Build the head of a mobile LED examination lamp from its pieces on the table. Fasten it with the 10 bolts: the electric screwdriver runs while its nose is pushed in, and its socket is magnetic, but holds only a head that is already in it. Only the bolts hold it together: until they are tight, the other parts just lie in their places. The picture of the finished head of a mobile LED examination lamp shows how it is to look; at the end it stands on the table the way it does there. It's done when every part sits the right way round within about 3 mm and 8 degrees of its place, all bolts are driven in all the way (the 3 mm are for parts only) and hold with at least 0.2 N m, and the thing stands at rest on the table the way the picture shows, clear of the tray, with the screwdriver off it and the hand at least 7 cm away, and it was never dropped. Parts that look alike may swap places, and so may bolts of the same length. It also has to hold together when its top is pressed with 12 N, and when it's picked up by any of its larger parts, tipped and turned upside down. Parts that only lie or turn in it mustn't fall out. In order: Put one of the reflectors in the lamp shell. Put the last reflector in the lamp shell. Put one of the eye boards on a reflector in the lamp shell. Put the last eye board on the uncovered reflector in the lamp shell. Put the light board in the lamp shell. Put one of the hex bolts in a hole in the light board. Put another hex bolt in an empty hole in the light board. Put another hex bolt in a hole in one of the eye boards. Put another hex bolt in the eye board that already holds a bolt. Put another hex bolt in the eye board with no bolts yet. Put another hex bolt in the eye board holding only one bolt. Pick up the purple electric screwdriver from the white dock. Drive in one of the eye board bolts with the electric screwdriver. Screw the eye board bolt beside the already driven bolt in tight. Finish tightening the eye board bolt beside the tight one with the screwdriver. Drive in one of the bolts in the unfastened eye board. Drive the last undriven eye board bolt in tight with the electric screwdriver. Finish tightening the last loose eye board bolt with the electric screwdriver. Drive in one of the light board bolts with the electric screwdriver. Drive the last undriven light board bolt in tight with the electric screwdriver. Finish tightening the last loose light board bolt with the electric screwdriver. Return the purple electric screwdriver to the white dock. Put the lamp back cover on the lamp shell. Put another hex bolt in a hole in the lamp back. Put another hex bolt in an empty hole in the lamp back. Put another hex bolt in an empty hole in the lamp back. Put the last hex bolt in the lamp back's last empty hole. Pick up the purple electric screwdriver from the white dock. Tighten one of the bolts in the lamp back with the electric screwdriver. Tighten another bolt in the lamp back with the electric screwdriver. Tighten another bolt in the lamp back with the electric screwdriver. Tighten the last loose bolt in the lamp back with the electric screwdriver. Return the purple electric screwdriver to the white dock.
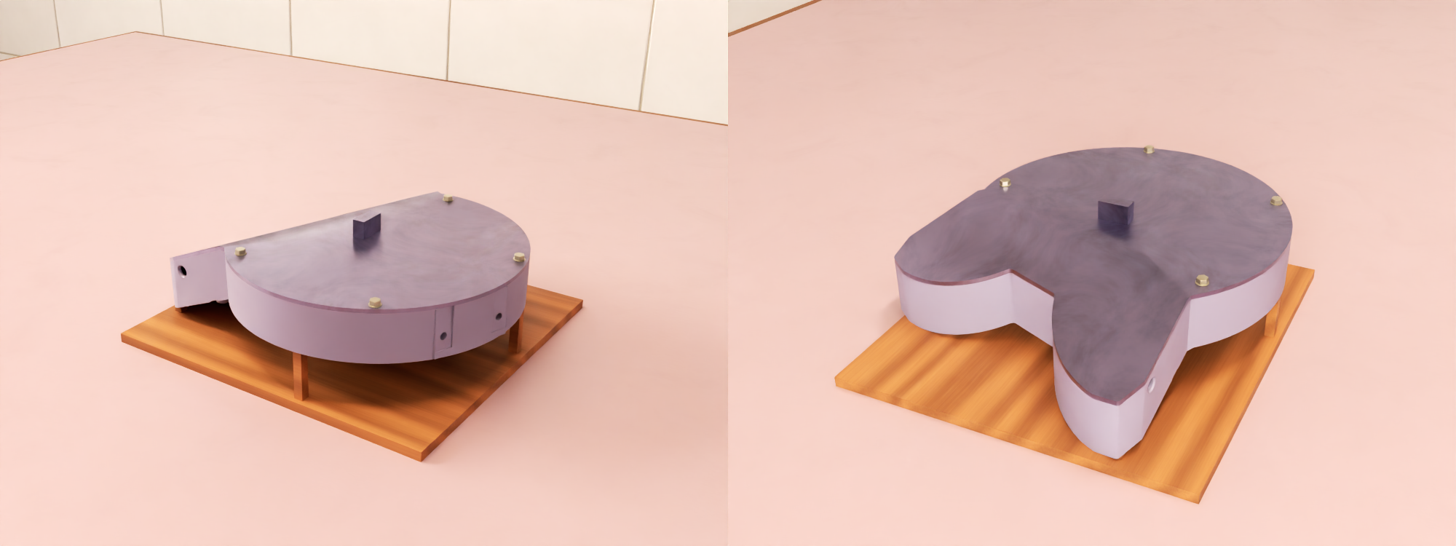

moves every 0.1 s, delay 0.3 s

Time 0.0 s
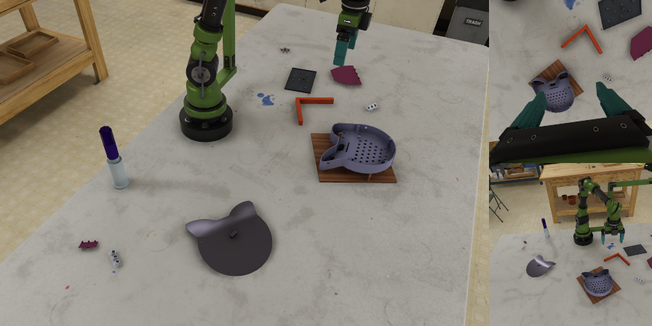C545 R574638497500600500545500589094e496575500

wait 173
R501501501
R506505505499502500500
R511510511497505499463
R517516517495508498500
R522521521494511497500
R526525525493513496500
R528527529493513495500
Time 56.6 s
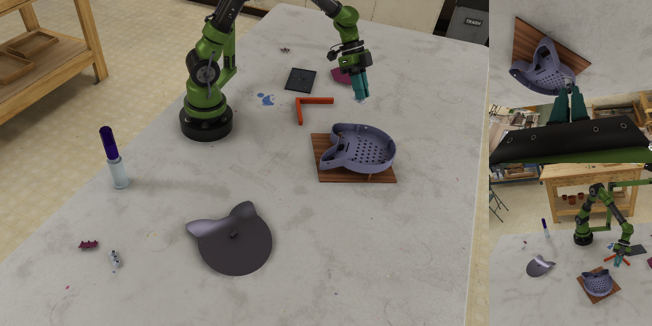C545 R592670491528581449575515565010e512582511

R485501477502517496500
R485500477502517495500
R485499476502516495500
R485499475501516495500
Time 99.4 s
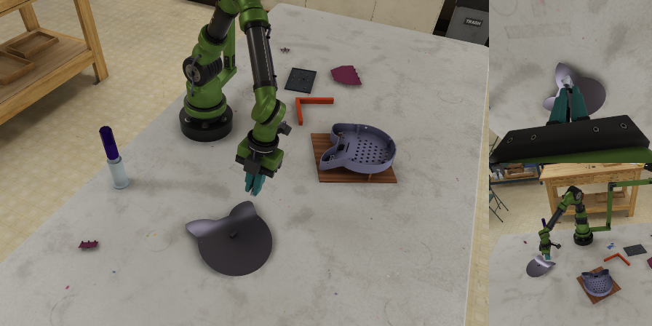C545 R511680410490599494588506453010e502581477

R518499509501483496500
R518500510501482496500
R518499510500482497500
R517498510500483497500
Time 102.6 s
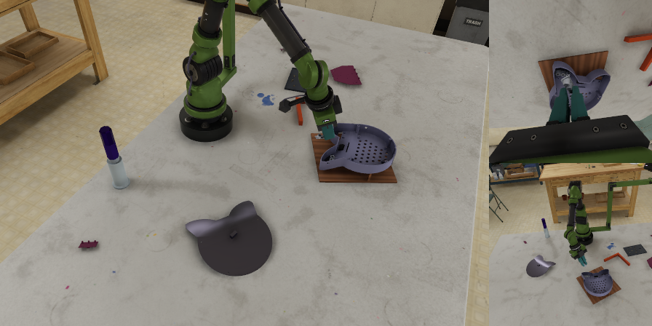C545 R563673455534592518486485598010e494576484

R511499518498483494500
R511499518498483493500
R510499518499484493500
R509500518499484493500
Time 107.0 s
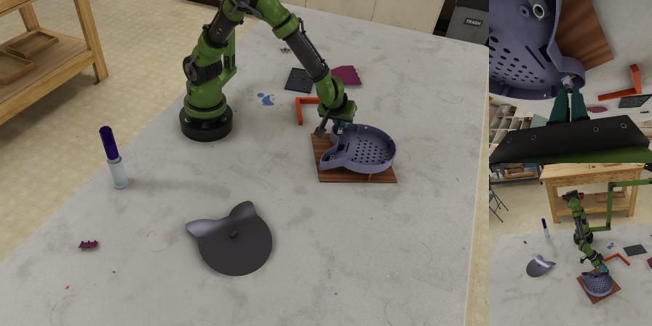C545 R580688484537582544413514548010e506584472

R502509503
R502505502
R501503500
R501502499
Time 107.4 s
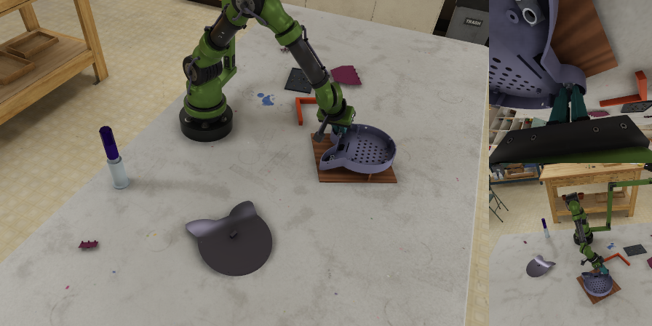C545 R580693484538582543414514548010e508587470

R501502499
hold
hold
hold
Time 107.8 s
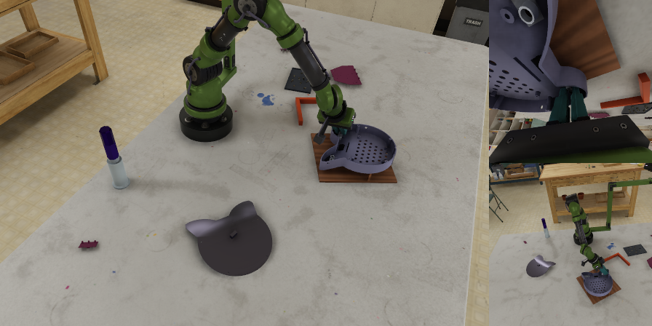C545 R581694485538582543414514548010e510588469

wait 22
R500501500
R500501501500501499500
hold
R500500502
hold
R500500502
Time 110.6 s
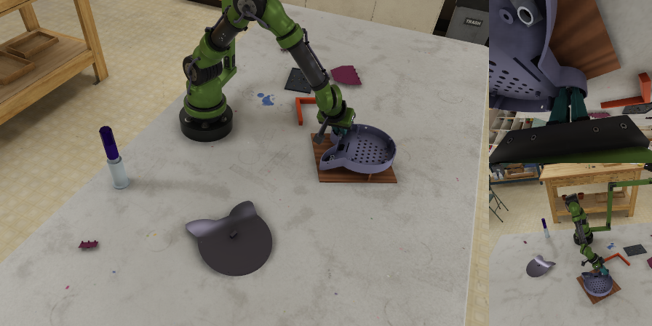C545 R581694485539582543414515549010e509588469

R500501502
hold
R499501502501499500500
hold
R499501501502500501500
R499502501502500502500
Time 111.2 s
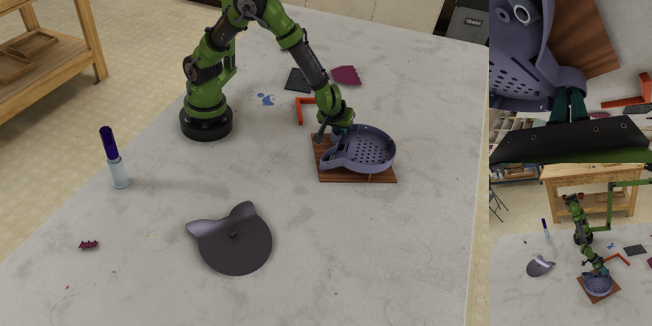C545 R581695485539582542414515549010e509588469

R499502500502499502500
R499501499501499502500
R500501499501500503500
R500501500501500503500
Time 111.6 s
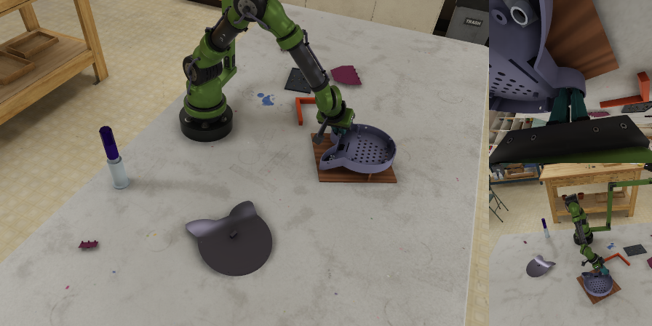C545 R580695485537582544414513549010e510588468

R500501500501500502500
hold
hold
hold
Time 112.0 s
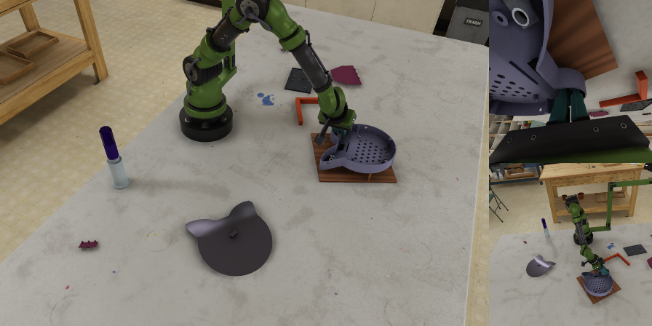C545 R580695485534582546413509549010e511589469

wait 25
R500500500500500500503
hold
hold
hold
hold
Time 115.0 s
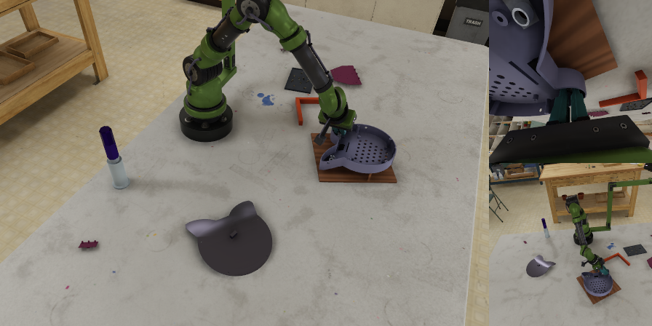C545 R580695485534582546413508549010e511589469

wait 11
R500497499
R500493497
R499489497498500502500
R498486498495500504500
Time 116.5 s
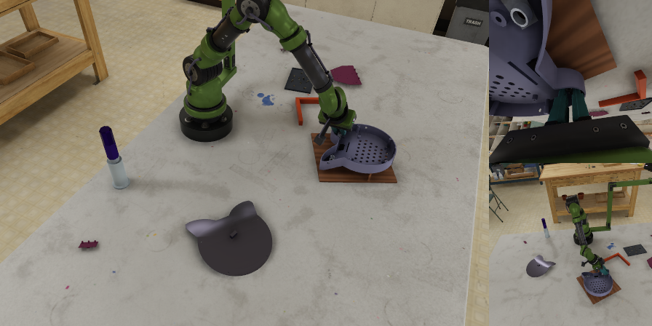C545 R580695485533582546413508549013e511589469

R498487499492500507500
R499490499490501509500
R500492499489501510500
R500492499488500510511
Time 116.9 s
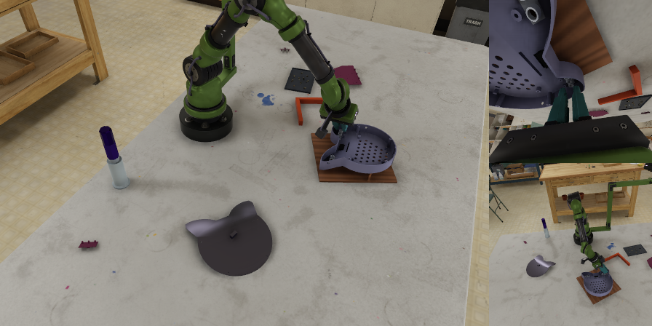C545 R580690484530586542413507548013e510586473

R501492499489500509500
R501493500490501508500
R501495500493501505500
R501498499497500502500
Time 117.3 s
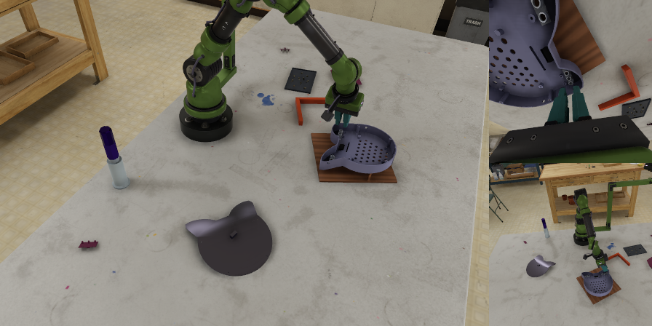C545 R580686484517595526412502548013e511583483

R500500499
hold
hold
hold
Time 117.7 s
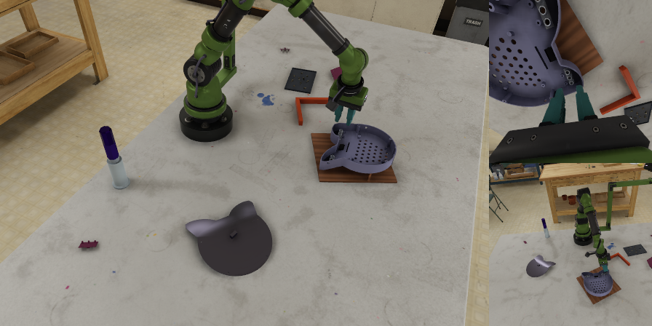C545 R580684483511598518413500549024e512583487

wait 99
R499500506
R496499515500499500500
R494497524500497500491
R493497531500497500500
R492497539500496500500
R491496545500495500500
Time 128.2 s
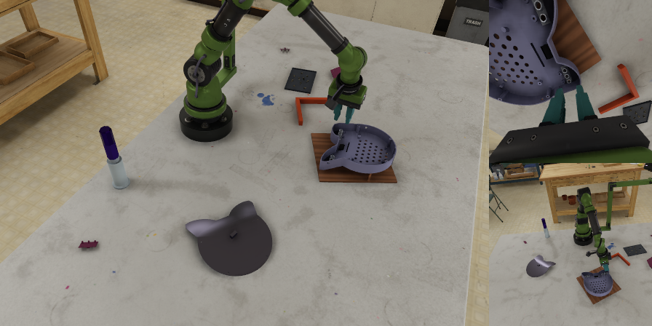C545 R579684487511598519412500548024e512582488

R490496548500494500500
R489496549500494500500
R488496549500494500500
R487497548500494500500
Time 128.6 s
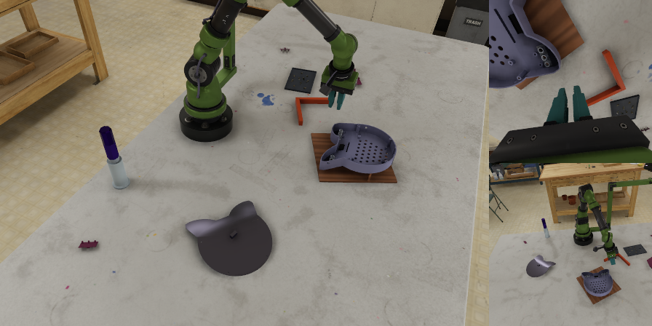C545 R576683500510598519410501544015e508580494

R487496548501495500500
R488495548501495500500
R488496548500494500500
R488497548500494500500
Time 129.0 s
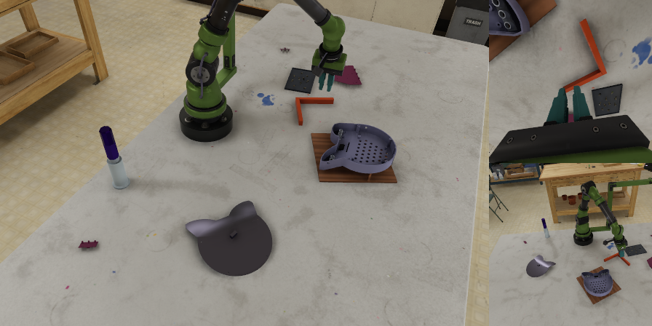C545 R571681525508598519406501534015e505578500

R487497549501495500500
R487497549501495500500e502503518
R488496549501494500500
R489496548501494500500
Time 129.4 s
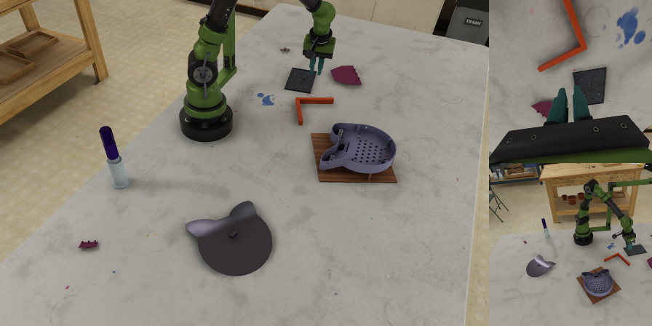C545 R566679543507598520404501527015e505578506

R489495548501495500500
R489495548501495500500
R489496549501494500500
R488497549501494500500e513512518
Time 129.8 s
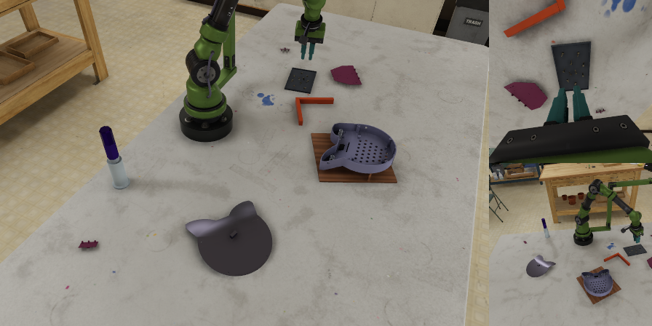C545 R561678568505597522402501518015e507580514

R488497549501494500500e517514516
R489496549501495500500e519517516
R489497549501495500500e521521518
R490500549501495500500e521526521
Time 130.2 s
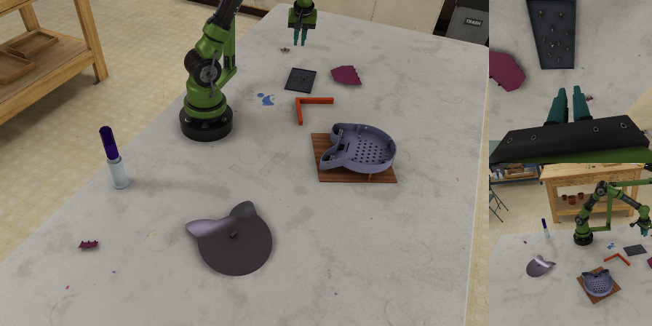C545 R556676589503597523400500510015e511584522

R492506545501495500500e520528523
R493515538501496500500e517529522
R495521528501498500500e515527517
R497524518501499500500
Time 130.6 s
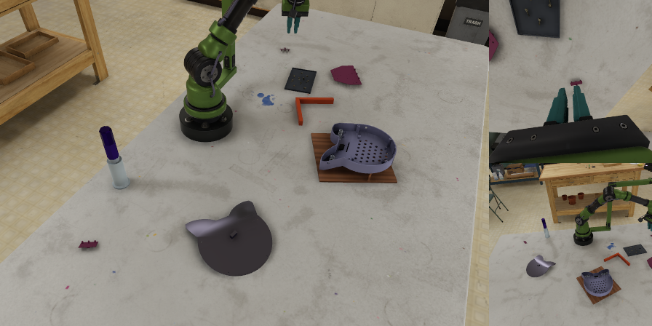C545 R551675611501597524400500502015e520594531

R499523510e511518506
R499519506e512516502
R501513503
hold
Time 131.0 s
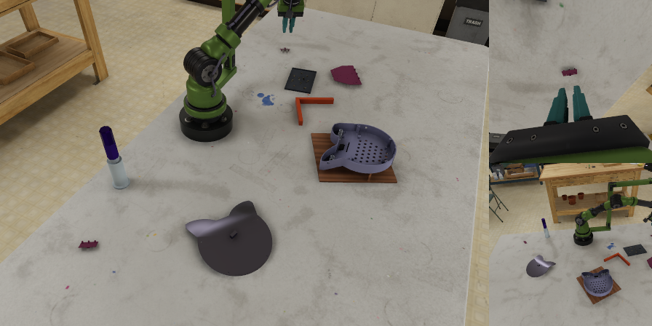C545 R549682623499597524400500498015e527605539

R500501500
hold
hold
hold
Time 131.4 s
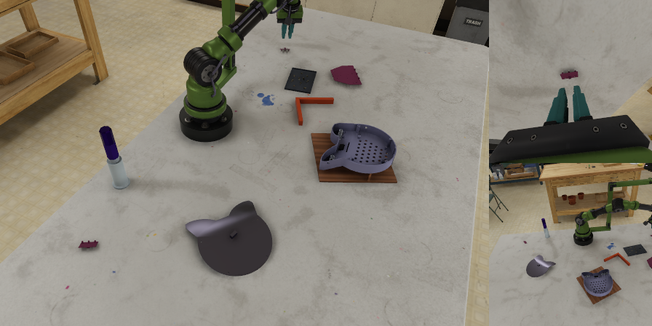C545 R549689626499597525400500498015e530610540

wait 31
R500503501497500500500
R500508503492500500500e499516516
R499512504488501500500e500526522
R499513504487501499500e502533522
R499512503488500499500e506542518
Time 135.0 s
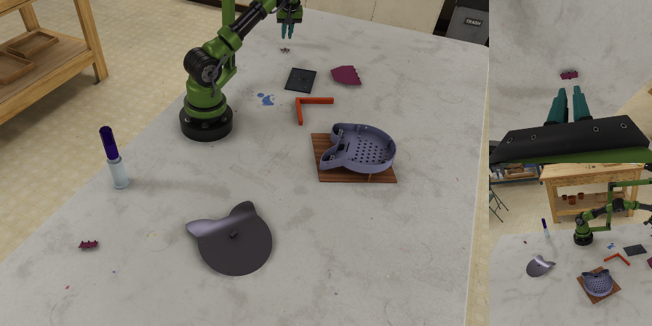C545 R549690626499598521400500498015e529611541

R500513502491501500500e508544513
R502516500494502499500e507539508
R502516499496501499500e504528504
R502512499
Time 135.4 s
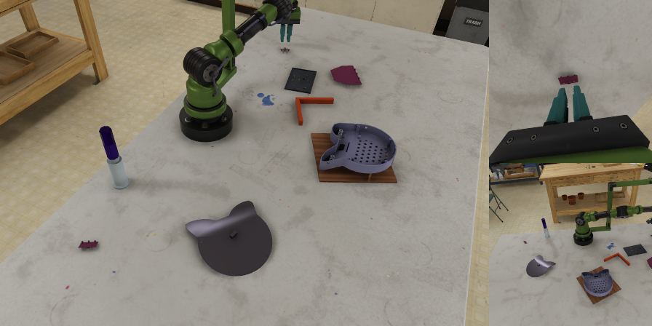C545 R548695628499600503400500499015e531625550

R500508500
R500505500
R500503500
R500503500
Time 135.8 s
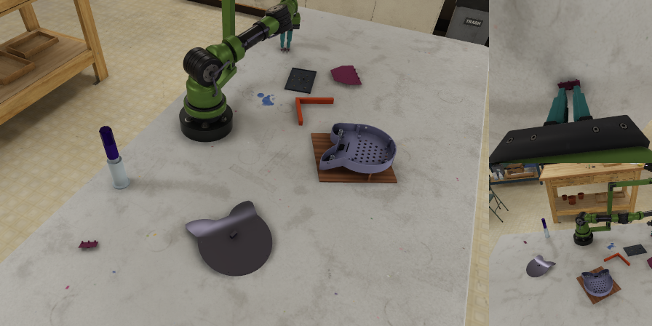C545 R549701627500600499400500500015e532638552

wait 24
R500501500
R500499499
hold
hold
hold
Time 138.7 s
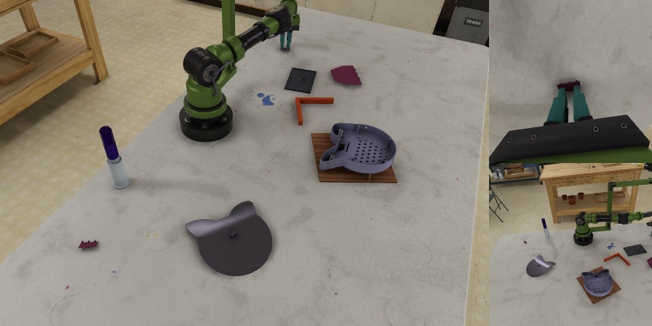C545 R549702627500600498400500500015e533638552

R500500501500500500485
hold
R500500500
hold
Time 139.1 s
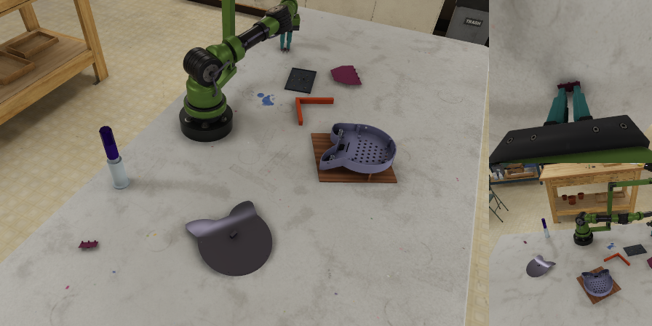C545 R549702627500600499400500500015e533638552

hold
hold
hold
hold
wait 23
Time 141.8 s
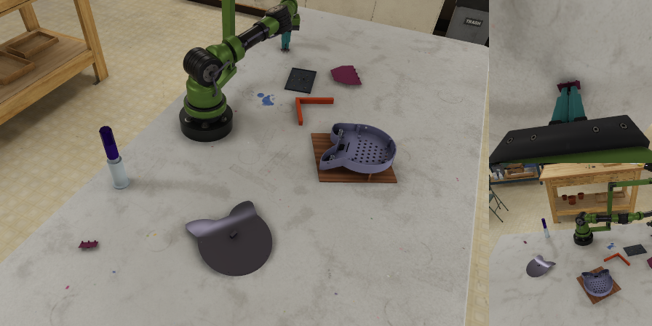C545 R549702627500600498400500500005e533638552

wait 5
R500498500
R500489500
R500480498500501500500
R501473492501503500500
R504470483501506499500
R507473471502511498500e520479465
R510479461502515498500
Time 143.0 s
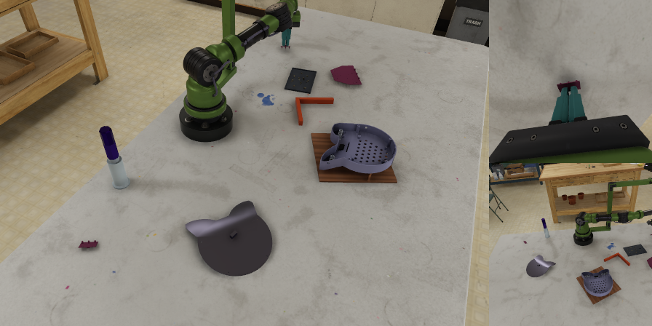C545 R549697627500600499400500501005e532635552

R512485455502517498500
R511491454502518498500e518487449
R512494453503518498500
R512495453502518498500
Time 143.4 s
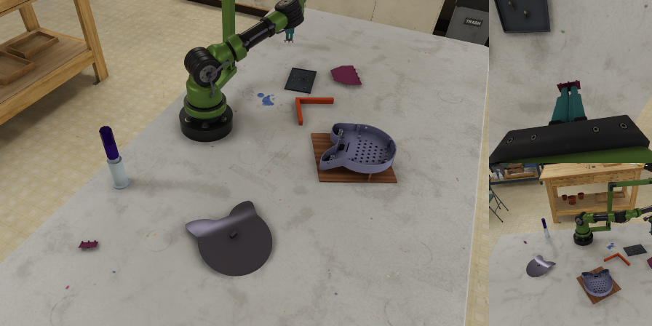C545 R552686615503600502401503516005e540626537

R511496454502518498500e506493453
R510496455502517497500
R510496455502517497500
R510496454502518497500e497495455
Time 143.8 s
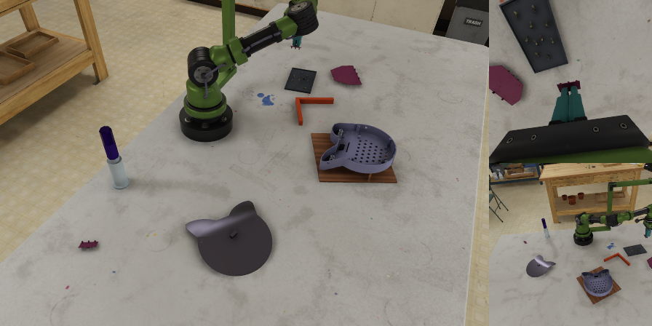C545 R557683595508600504409505542005e546620515

R511495453502518497500
R511494453502518497500
R512495454502517497500e488496458
R512496455502517497500
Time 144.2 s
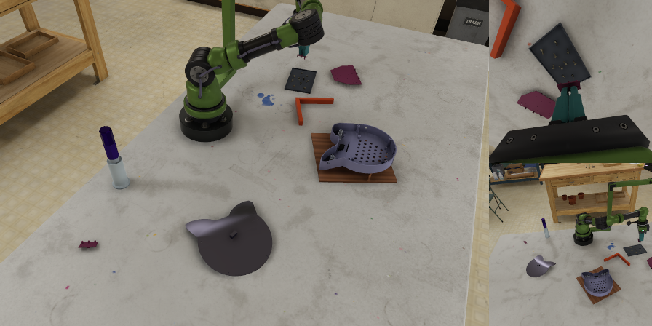C545 R561681574514599505424507565005e546618494

R512496454502518497500
R512495454502518496500e481498462
R512494454502517496500
R512494453502517497500
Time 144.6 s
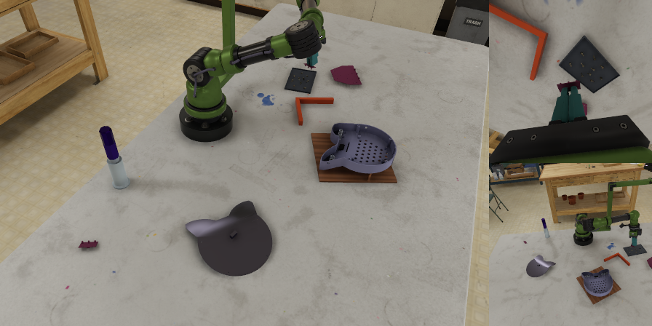C545 R566679554521598505444508583005e540616475

R512494453501517497500e476499469
R512494454501518496500
R511494454501518496500
R510494454501517496500
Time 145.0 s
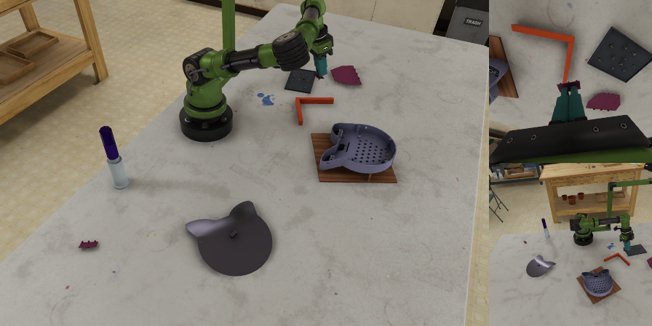C545 R570676536526596502466507594005e530615459

R510494454502517496500e474502478
R510495453502517495500
R510497453501518495500
R510499454501517496500e479504485
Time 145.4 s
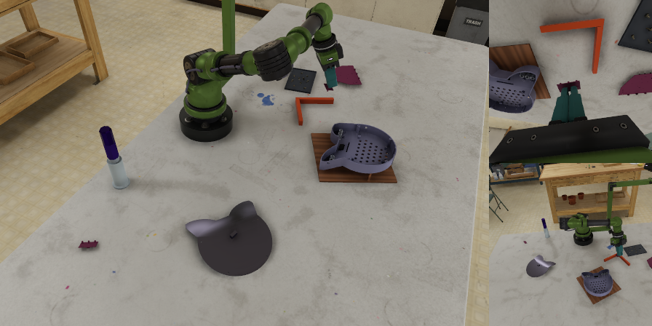C545 R575673512532595496496506600005e519614447

R509506457501516496500
R508513463500514496500
R506520476500509498500
R503524488500504499500e501515494
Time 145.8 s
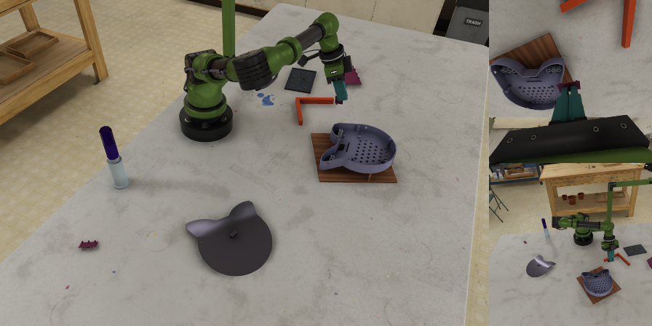C545 R579672494537592490519503598005e508616439

R501522496500502499500
R501517499
R500509500
hold
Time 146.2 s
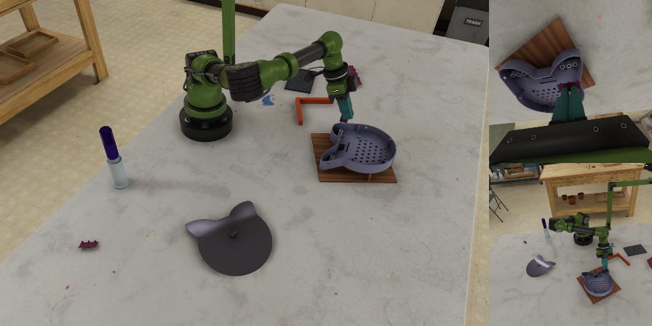C545 R582680480538591484536501593005e505621435

R500500500
hold
hold
hold
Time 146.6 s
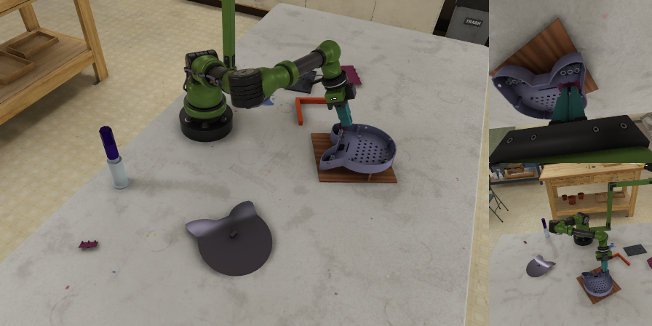C545 R582685480539591484537501593005e505623434

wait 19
R500502500
R501508500
R501513501
R502516502501500500500
R502516503
R502512502
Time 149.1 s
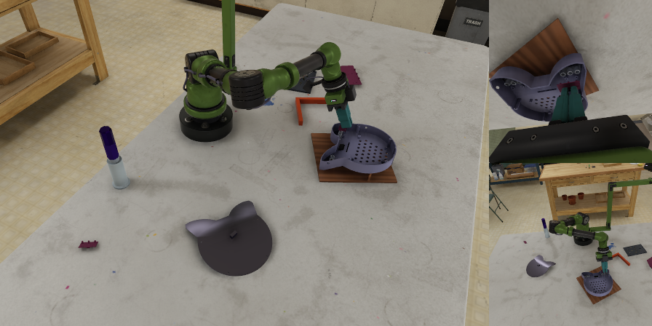C545 R583687480539591484537501593005e506624434

R501507501
R500505500
R500503500
R500502500e501504499
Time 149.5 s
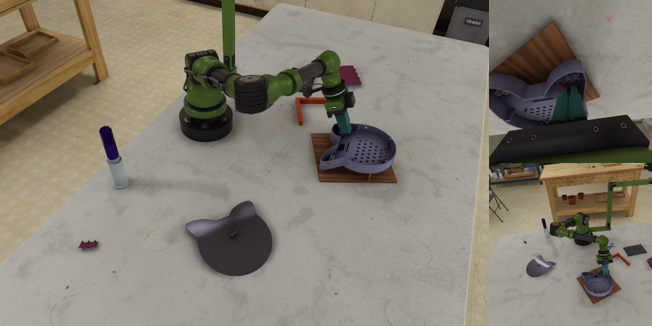C545 R583693481539591485537500593005e508627434

hold
hold
hold
hold
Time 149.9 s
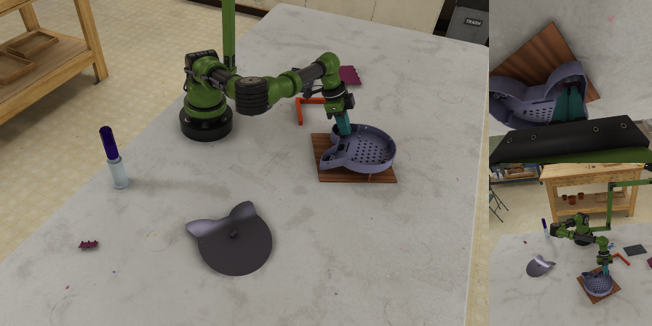C545 R583694481539591485537500593005e508628434

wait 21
R500501500
hold
R500500499
R499500500
R499500500501500500500
hold
hold
hold
hold
hold
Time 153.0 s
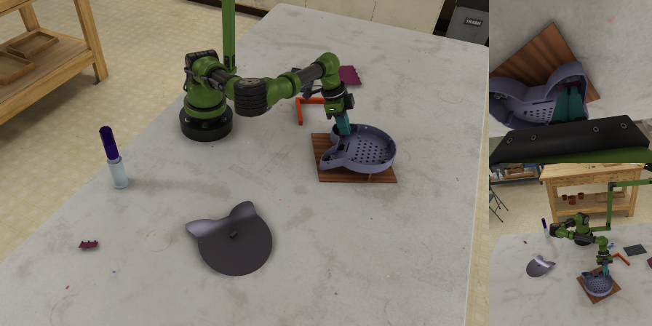C545 R583694481539591486537499593005e508629434

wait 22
R499500500500500500514
R499500500500500500505
hold
hold
hold
hold
hold
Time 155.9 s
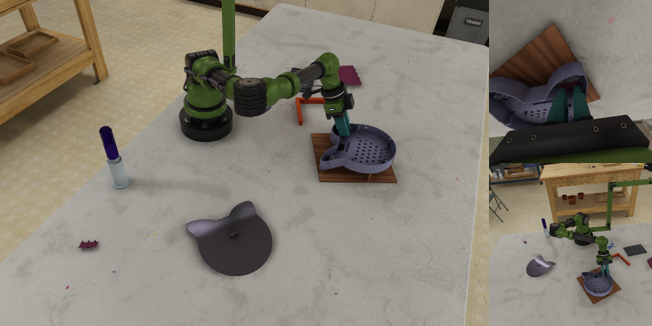C545 R583694481539591486537499593016e508629434

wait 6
R500498500
R499494501
R497489502
R494484502
R494482502
R495483502
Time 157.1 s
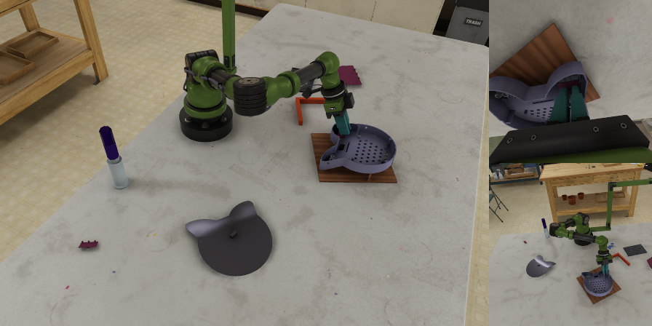C545 R583693481539591486537499593010e507628434

R496488502e497496500
R498494501
hold
hold
